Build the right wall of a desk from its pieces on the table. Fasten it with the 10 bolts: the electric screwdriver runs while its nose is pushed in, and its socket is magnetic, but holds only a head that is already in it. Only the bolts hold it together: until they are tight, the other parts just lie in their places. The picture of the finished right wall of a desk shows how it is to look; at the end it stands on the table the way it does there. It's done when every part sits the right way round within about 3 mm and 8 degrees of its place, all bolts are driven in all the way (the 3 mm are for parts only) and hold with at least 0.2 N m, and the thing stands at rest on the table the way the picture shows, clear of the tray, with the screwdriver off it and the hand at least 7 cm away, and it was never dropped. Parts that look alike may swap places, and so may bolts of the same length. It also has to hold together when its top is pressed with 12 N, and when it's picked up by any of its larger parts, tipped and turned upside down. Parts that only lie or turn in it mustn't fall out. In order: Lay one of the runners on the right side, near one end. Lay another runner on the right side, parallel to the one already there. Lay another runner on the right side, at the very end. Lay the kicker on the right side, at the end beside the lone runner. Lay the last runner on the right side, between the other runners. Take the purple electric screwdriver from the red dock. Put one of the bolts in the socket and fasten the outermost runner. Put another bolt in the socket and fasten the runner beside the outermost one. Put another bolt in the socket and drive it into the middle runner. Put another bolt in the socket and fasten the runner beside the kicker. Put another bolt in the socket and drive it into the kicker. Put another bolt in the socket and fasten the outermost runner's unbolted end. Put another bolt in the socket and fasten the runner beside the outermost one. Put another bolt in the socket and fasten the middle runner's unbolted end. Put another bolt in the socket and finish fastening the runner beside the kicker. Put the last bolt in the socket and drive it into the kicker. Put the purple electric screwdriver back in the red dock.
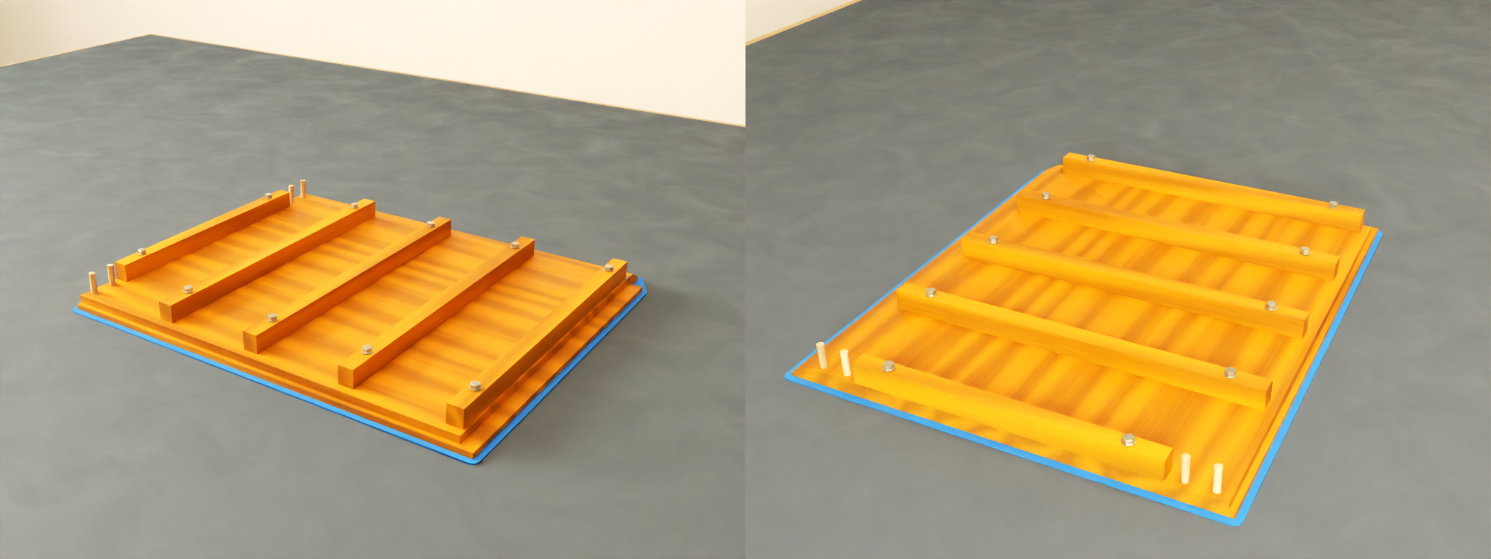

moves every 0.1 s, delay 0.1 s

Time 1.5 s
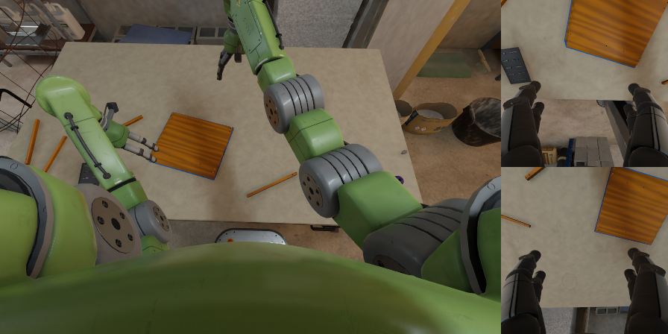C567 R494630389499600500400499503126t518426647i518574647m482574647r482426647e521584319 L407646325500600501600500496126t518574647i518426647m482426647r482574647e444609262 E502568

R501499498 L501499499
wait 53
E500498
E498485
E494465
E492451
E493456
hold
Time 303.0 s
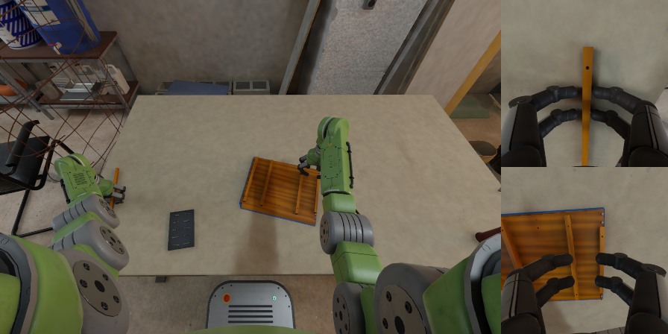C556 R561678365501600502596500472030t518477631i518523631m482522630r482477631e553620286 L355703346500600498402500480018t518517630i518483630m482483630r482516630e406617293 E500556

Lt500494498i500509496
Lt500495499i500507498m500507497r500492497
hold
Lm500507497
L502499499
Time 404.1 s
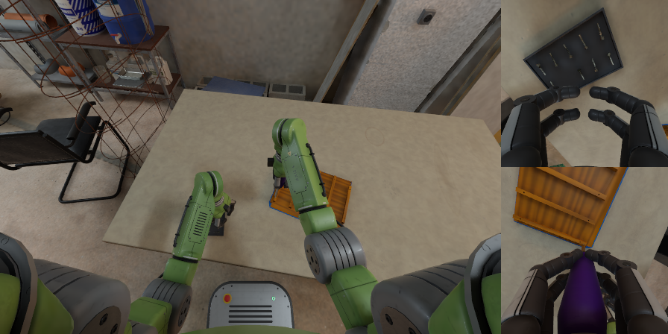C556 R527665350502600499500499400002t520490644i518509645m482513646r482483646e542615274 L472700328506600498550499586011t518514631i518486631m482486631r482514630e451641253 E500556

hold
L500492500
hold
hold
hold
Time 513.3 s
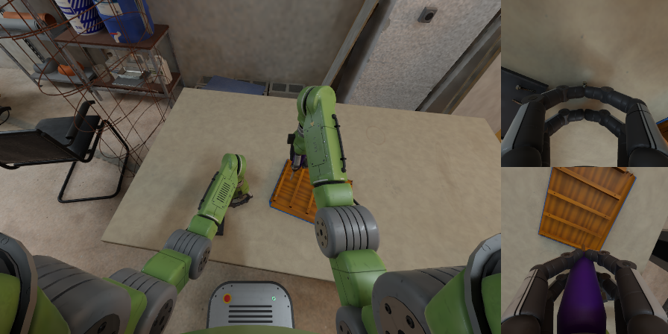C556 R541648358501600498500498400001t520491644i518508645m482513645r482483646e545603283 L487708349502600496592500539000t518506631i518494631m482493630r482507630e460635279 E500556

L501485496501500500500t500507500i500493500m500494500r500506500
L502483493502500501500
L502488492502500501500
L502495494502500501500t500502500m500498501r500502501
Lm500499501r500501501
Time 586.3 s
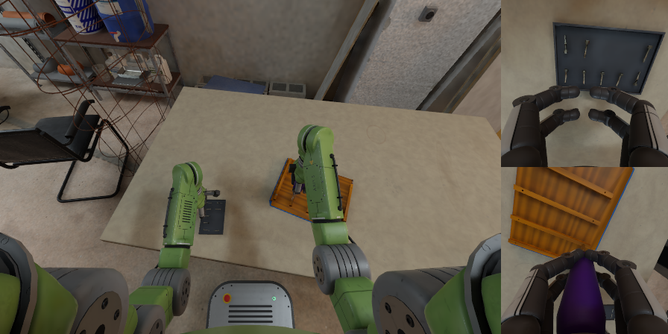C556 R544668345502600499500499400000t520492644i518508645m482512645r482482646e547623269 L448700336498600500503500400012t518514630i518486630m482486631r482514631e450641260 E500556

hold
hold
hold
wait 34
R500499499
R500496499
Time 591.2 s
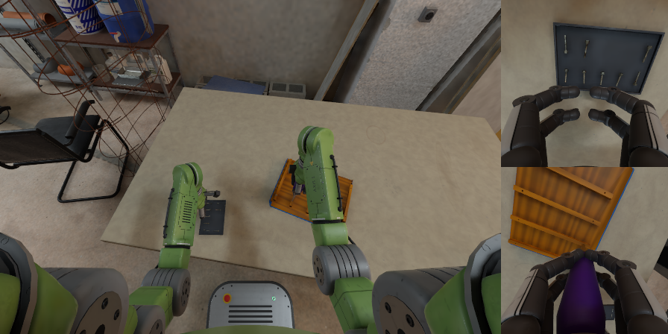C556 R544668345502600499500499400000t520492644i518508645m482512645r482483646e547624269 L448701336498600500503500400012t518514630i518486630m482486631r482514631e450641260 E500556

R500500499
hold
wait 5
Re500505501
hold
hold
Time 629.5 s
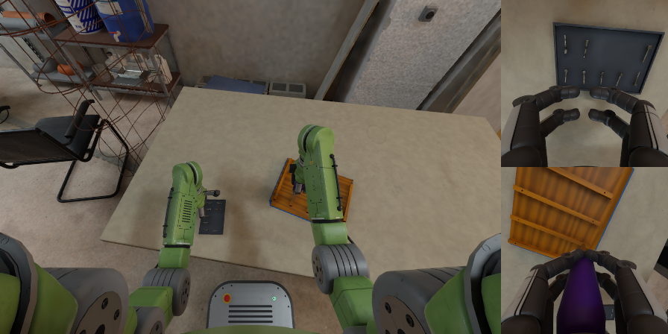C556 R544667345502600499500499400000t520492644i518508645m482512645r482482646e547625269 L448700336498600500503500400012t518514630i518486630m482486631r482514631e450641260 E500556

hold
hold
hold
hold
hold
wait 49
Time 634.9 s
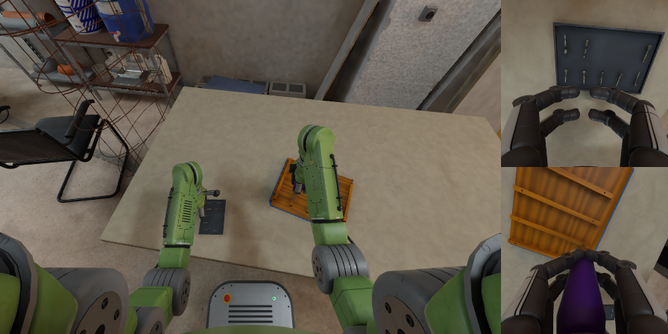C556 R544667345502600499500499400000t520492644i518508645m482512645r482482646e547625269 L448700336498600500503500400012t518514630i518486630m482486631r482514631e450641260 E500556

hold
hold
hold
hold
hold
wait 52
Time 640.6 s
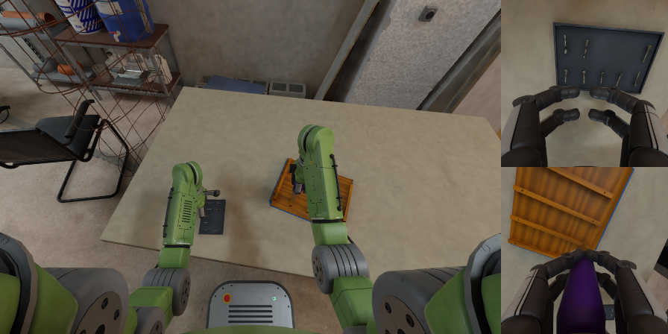C556 R544667345502600499500499400000t520492644i518508645m482512645r482482646e547625269 L448700336498600500503500400012t518514630i518486630m482486631r482514631e450641260 E500556

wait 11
R500502499
hold
R500502499
R500503499
hold
hold
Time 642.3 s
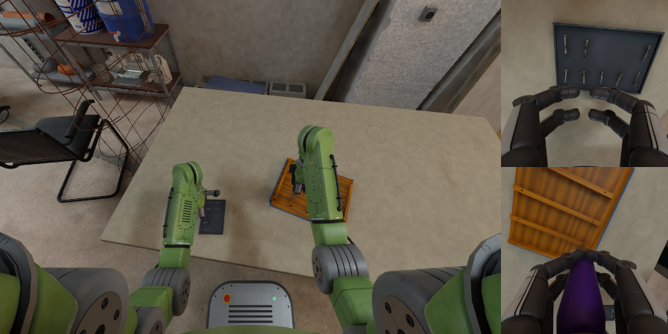C556 R544668345502600499500499400000t520492644i518508645m482512645r482482646e547625270 L448700336498600500503500400012t518514630i518486630m482486631r482514631e450641260 E500556

R500503499
hold
hold
hold
R500503499
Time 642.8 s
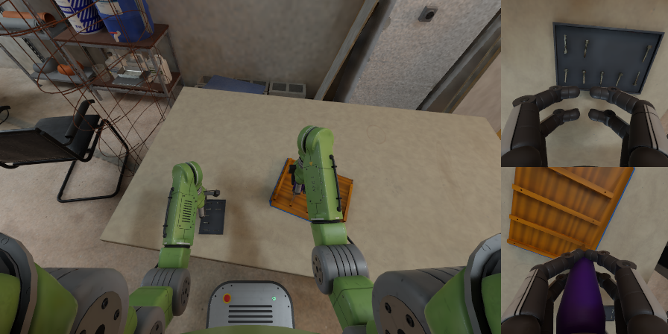C556 R544668345502600499500499400000t520492644i518508645m482512645r482482646e547625270 L449700336498600500503500400012t518514630i518486630m482486631r482514631e450641260 E500556

hold
hold
hold
R500503499
hold
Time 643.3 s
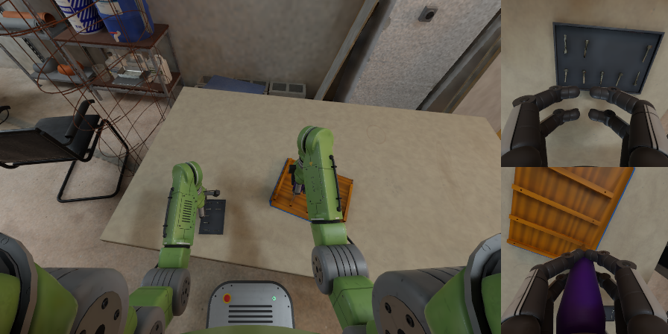C556 R544668345502600499500499400000t520492644i518508645m482512645r482482646e547625270 L449700336498600500503500400012t518514630i518486630m482486631r482514631e450641260 E500556

hold
hold
R501503499
hold
hold
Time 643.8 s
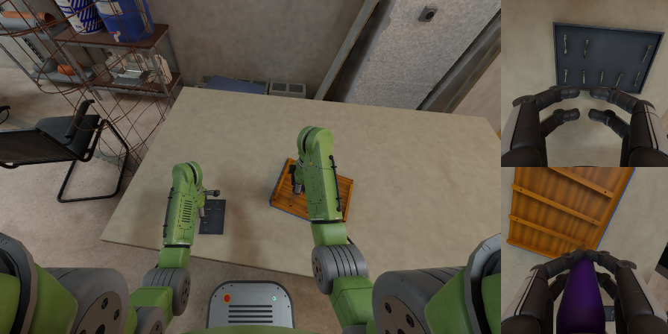C556 R544669345502600499500499400000t520492644i518508645m482512645r482482646e547626270 L449700336498600500503500400012t518514630i518486630m482486631r482514631e450641260 E500556

R500503499
hold
hold
hold
R500503499
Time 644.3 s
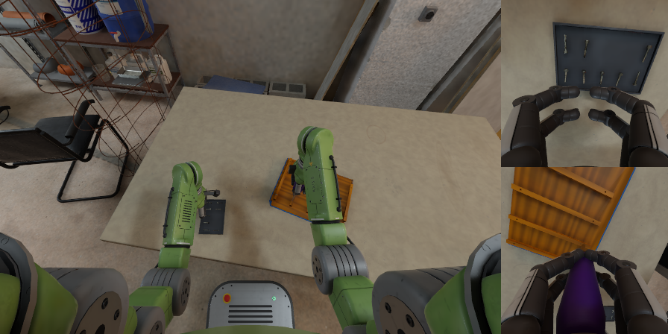C556 R544669345502600499500499400000t520492644i518508645m482512645r482482646e547626270 L449700336498600500503500400012t518514630i518486630m482486631r482514631e450641260 E500556

hold
hold
hold
hold
R501503499
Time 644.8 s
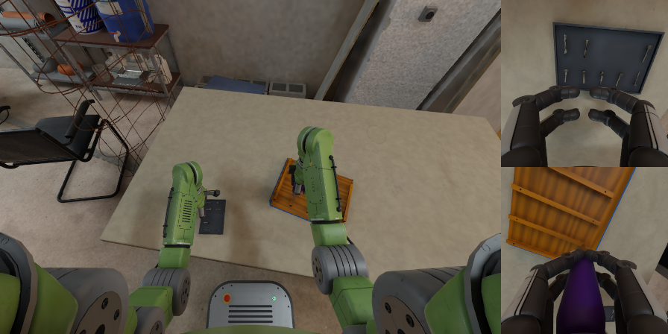C556 R544669345502600499500499400000t520492644i518508645m482512645r482482646e547626270 L449700336498600500503500400012t518514630i518486630m482486631r482514631e450641260 E500556

hold
R500503499
hold
hold
hold
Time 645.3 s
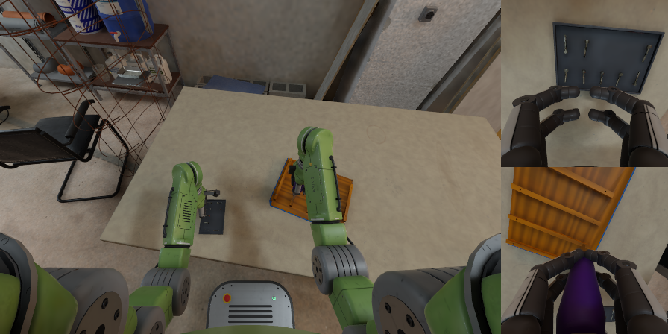C556 R544669345502600499500499400000t520492644i518508645m482512645r482482646e547626270 L449700336498600500503500400012t518514630i518486630m482486631r482514631e450641260 E500556

R501503499
hold
R500503499
hold
hold
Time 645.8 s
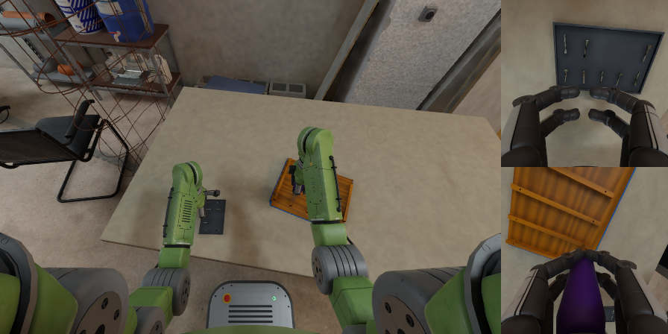C556 R544669345502600499500499400000t520492644i518508645m482512645r482482646e547626270 L449700336498600500503500400012t518514630i518486630m482486631r482514631e450641260 E500556

R501504499
hold
R500503499
hold
hold
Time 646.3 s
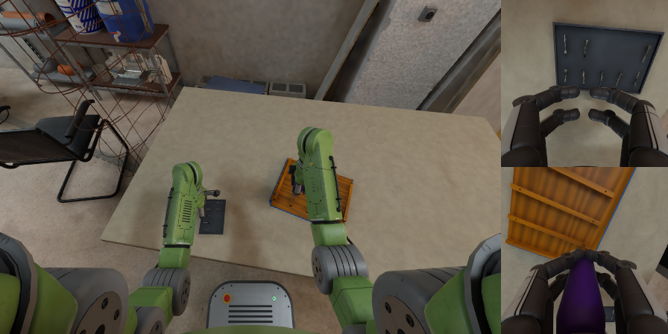C556 R544669345502600499500499400000t520492644i518508645m482512645r482482646e547626270 L449700336498600500503500400012t518514630i518486630m482486631r482514631e450641260 E500556

hold
R501503499
hold
hold
R500503499
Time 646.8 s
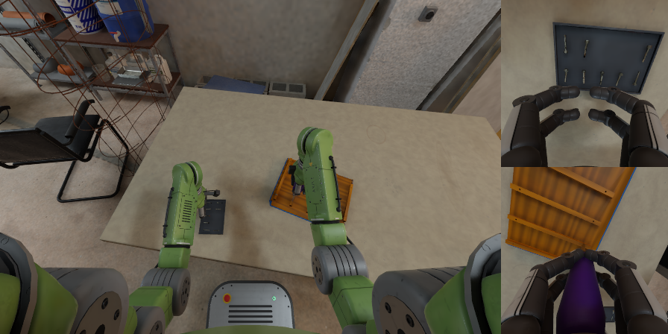C556 R544670345502600499500499400000t520492644i518508645m482512645r482482646e547626270 L449700336498600500503500400012t518514630i518486630m482486631r482514631e450641260 E500556

hold
hold
R500504499
hold
R501503499
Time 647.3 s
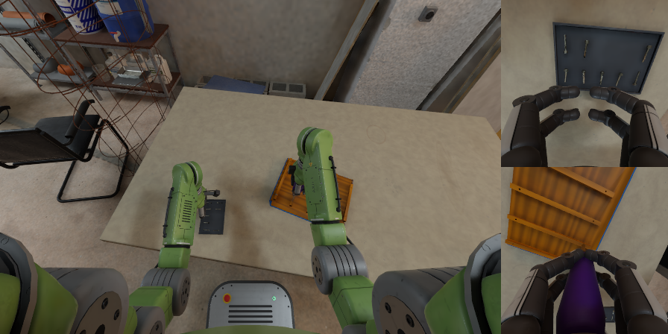C556 R544670345502600499500499400000t520492644i518508645m482512645r482482646e547626270 L449700336498600500503500400012t518514630i518486630m482486631r482514631e450641260 E500556

hold
hold
R500503499
hold
hold
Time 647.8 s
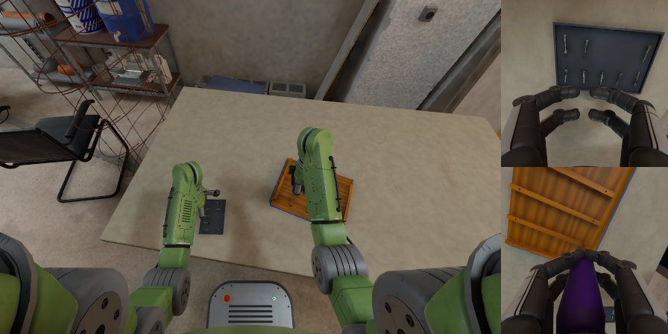C556 R544670345502600499500499400000t520492644i518508645m482512645r482482646e547626270 L449700336498600500503500400012t518514630i518486630m482486631r482514631e450641260 E500556

hold
hold
hold
hold
hold
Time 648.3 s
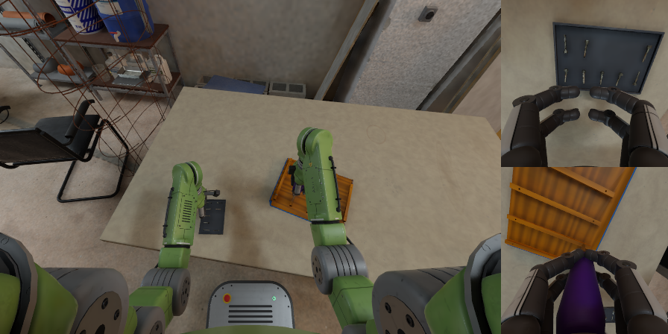C556 R544670345502600499500499400000t520492644i518508645m482513645r482483646e547626270 L449700336498600500503500400012t518514630i518486630m482486631r482514631e450641260 E500556

R501503499500501500500e500509501
Le500500500
hold
hold
hold
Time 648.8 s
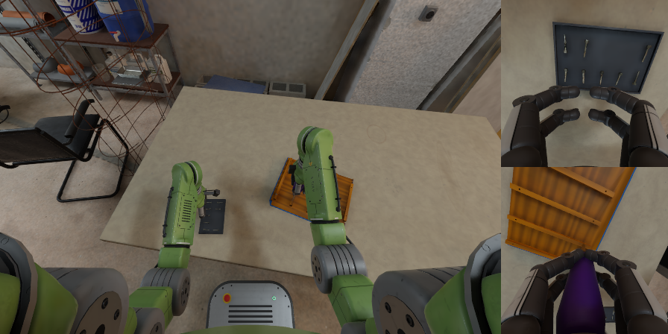C556 R544670345502600499500499400000t520492644i518508645m482513645r482482646e547627270 L449699336498600500503500400012t518514630i518486630m482486631r482514631e450641260 E500556

hold
R500503499
hold
hold
hold
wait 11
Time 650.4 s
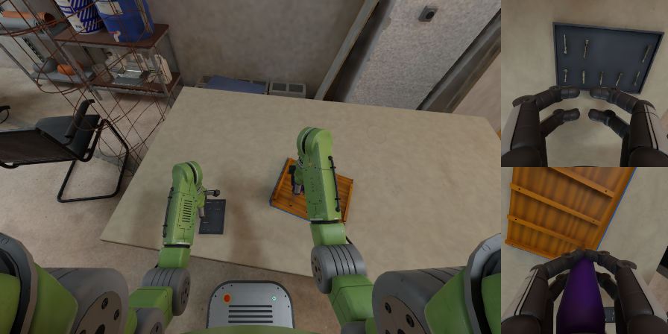C556 R544670345502600499500499400000t520492644i518508645m482513645r482482646e547627270 L449699336498600500503500400012t518514630i518486630m482486631r482514631e450641260 E500556

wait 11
R501500499
R501496499
R500490500
R500485500
R500484500
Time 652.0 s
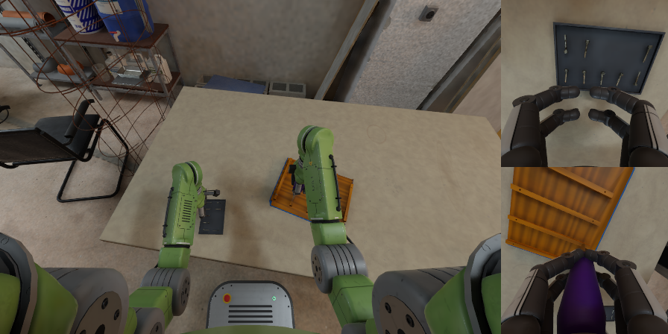C556 R544668345502600498500498400000t520492644i518508645m482512645r482482646e547626269 L448699336498600500503500400012t518514630i518486630m482486631r482514631e450641260 E500556

R500491498
hold
hold
hold
hold
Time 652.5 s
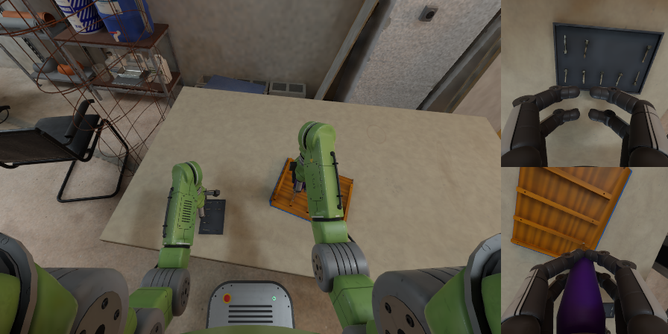C556 R544665345502600499499499400000t520492644i518508645m482512645r482482646e547624270 L448699336498600500503500400012t518514630i518486630m482486631r482514631e450641260 E500556

hold
hold
hold
hold
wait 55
L500501500500504500500
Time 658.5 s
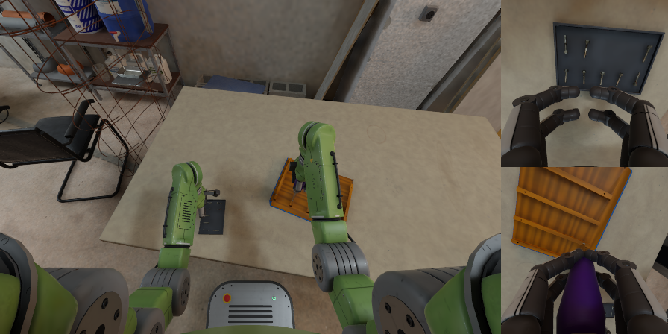C556 R544665345502600499499499400000t520492644i518508645m482512645r482482646e547624270 L448699336498600500503500400012t518514630i518486630m482486631r482514631e450641260 E500556

L501502500500507500500
L502503501500509500500
L503504501501510500500
L502506501501510500500
L502509500500509500500
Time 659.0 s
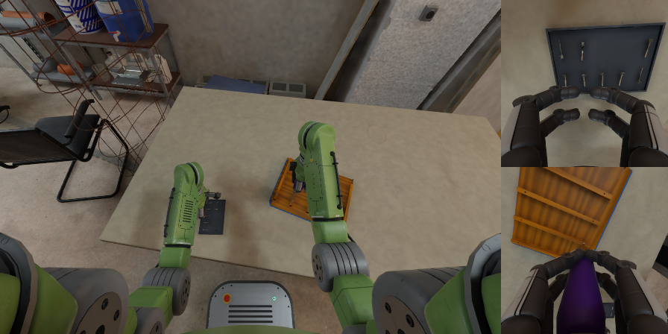C556 R544665345502600499499499400000t520492644i518508645m482512645r482482646e547624270 L449701337498600501489500401012t518514630i518486630m482486631r482514631e450641260 E500556

L501509500
L500509499
L500507499
L500505498
L500503499
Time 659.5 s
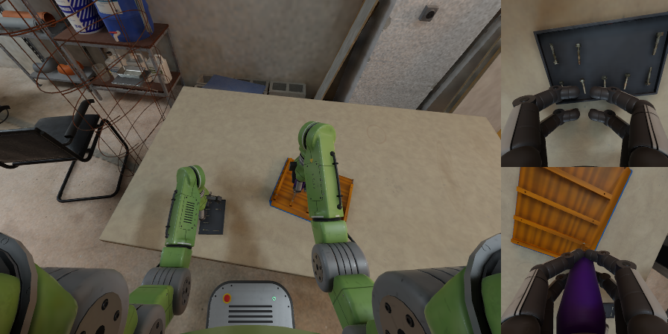C556 R544665345502600499499499400000t520492644i518508645m482512645r482482646e547624270 L450706337498600500483500401012t518514630i518486630m482486631r482514631e450641260 E500556

L500502499
L500502499
Lt500498501i500502501m500503500r500497500
Lt500496501i500504501m500505500r500495500
Lt500496501
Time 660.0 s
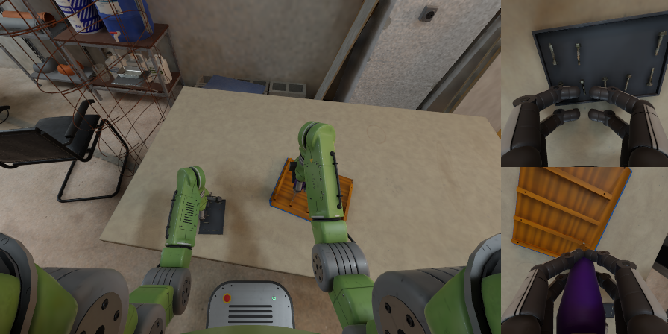C556 R544665345502600499499499400000t520492644i518508645m482512645r482482646e547624270 L449706337498600501483500401009t518512630i518487630m482487631r482513631e450642260 E500556

Lt500497501i500504501m500505500r500495500
Lt500497501i500504501m500505500r500495500
Lt500497501i500504501m500505500r500495500
Lt500497501i500504501
Lt500501500i500501500m500502499r500498499
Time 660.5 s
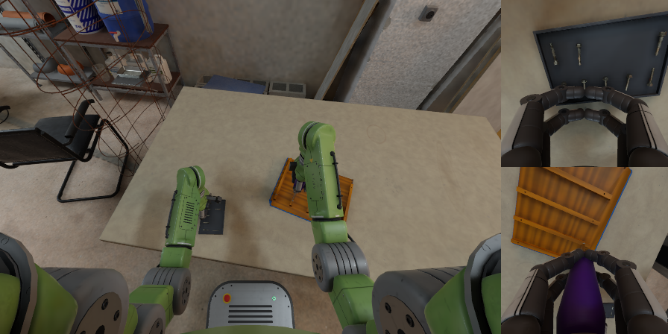C556 R544665345502600499499499400000t520492644i518508645m482512645r482482646e547624270 L449706337498600501483500401000t518507630i518493630m482493631r482507631e450642260 E500556

Lt500499498i500504497m500505496r500495496
Lt500498498i500505497m500506496r500494496
hold
hold
hold
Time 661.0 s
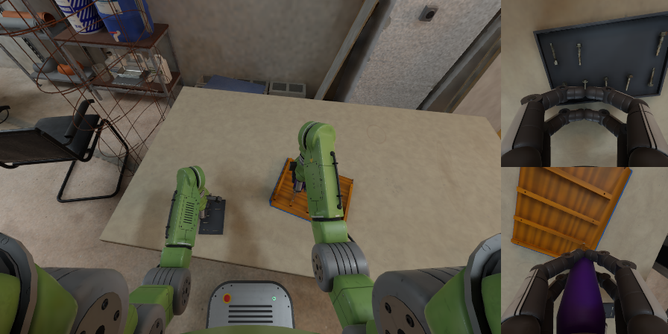C556 R544665345502600499499499400000t520492644i518508645m482512645r482482646e547624270 L449706337498600501483501401000t518507630i518494630m482494630r482506630e450642260 E500556

hold
hold
hold
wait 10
Lt500497498i500504499
hold
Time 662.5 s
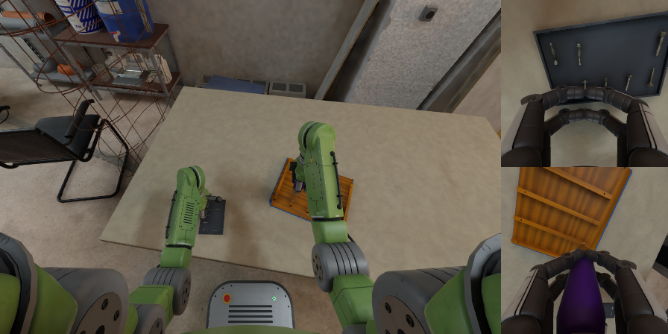C556 R544665345502600499499499400000t520492644i518508645m482512645r482482646e547624270 L449706337498600501483501401000t518507630i518494630m482494630r482506630e450642260 E500556

hold
hold
hold
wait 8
R500496499 L500500498
R500489499 L500495498
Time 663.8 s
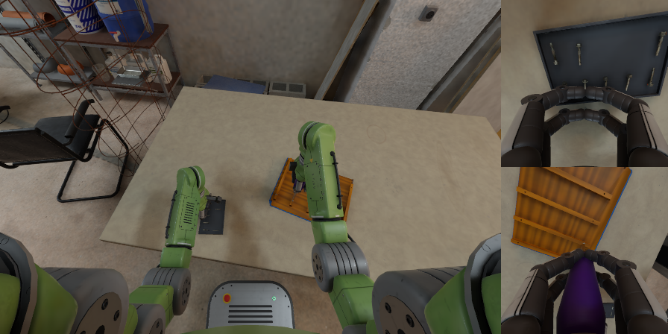C556 R544665345502600499499499400000t520492644i518508645m482512645r482482646e547624270 L449706337498600501483501401000t518507630i518494630m482494630r482506630e450642260 E500556

R501485498 L499488499500502500500
R501489498 L498480500500506500500
L498478500500510500500
L500479499500514500500
L501483499500522500500
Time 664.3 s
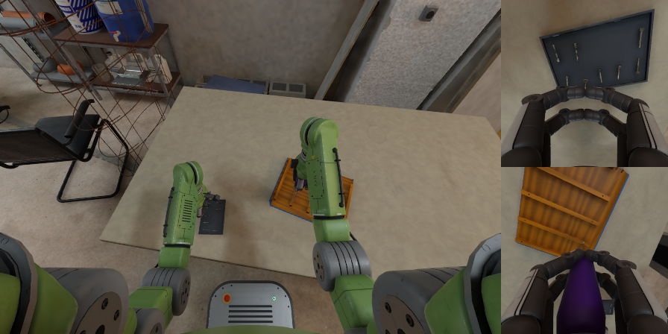C556 R544661345502600499499499400000t520492644i518508645m482512645r482482646e547622270 L449699337498600501473501404000t518507630i518494630m482494630r482506630e450641260 E500556

L500491499500535500500
L500497499499545500500i500504498
L500499498499549501500
L500499498500550500500
L500499498500550500500
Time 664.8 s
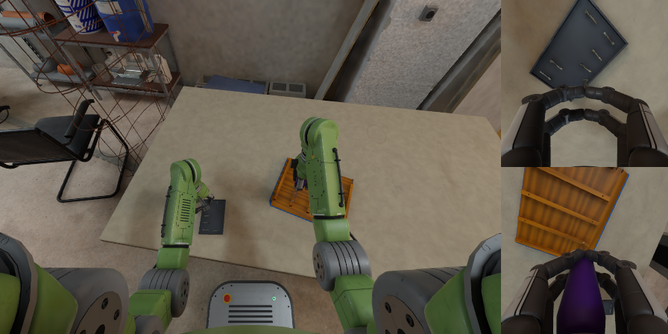C556 R544661345502600499499499400000t520492644i518508645m482512645r482482646e547622270 L449695337499600501417500445000t518507630i518494630m482494630r482506630e450639259 E500556

L500499499500550500500
L500499499500550500500
L500499499500550500500
L500500499500550500500
L500500499500550500500
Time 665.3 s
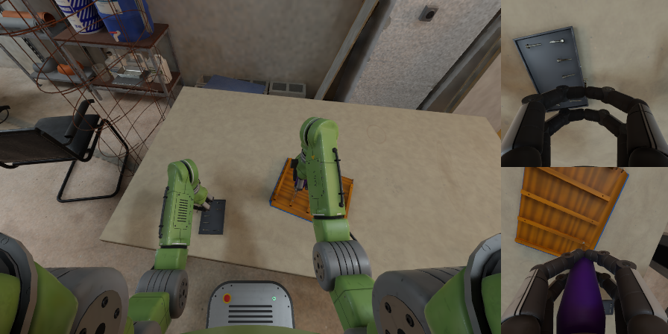C556 R544661345502600499499499400000t520492644i518508645m482512645r482482646e547622270 L448695337501600501405500531000t518507630i518494630m482494630r482506630e449638258 E500556

L500499499500550500500
L500499499501550500500t500497499
L499499499501549500500
L499499499500549500500i500504497
L500500499500550500500
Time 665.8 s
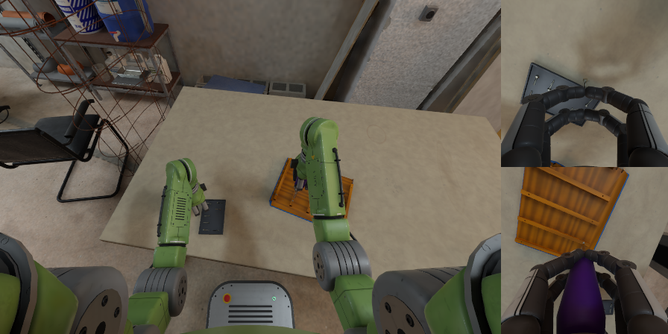C556 R544661345502600499499499400000t520492644i518508645m482512645r482482646e547622270 L448695338501600501465500594000t518507630i518494631m482494630r482506630e449636259 E500556

L501500499500550500500
L501499499500550500500
L500497499500546500500
L500497498500535500500
L500497496500524500500
